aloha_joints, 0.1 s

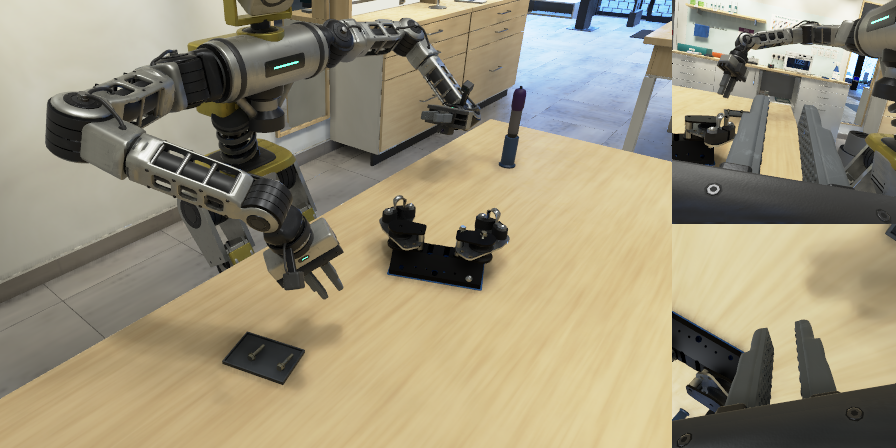R joints 101 66 -118 98 -65 51 53, 464 -272 102, 16 45 -88, -53 -71 -47, 18. L joints 42 87 -82 92 11 95 -132, 299 312 205, 0 -96 26, -100 -1 -4, 24. Torso joints 368. Base. Camera 919 -796 638, -55 66 -51, 77 64 0
[0.738, 1.511, -1.436, 1.600, 0.197, 1.653, -2.308, 0.22, 1.754, 1.155, -2.059, 1.712, -1.135, 0.889, 0.932, 0.17, 0.368, 0.000, 0.000, 0.000]

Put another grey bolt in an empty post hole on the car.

[0.738, 1.510, -1.436, 1.600, 0.198, 1.653, -2.306, 0.22, 1.776, 1.201, -2.082, 1.645, -1.097, 1.025, 1.080, 0.17, 0.368, 0.000, 0.000, 0.000]
